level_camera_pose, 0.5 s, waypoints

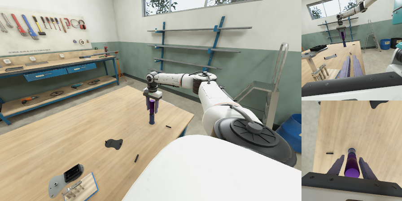R 10 477 605, 0 100 0, -83 0 56, 60. L -219 512 70, 55 13 82, 83 0 -56, 11. Base. Head -56 33. Camera 610, 0 54 84, 100 0 0
R503619401500600500417500556060 L445628268555513582583500444011 B500500500 E500500

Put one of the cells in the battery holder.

R503591401 E501500
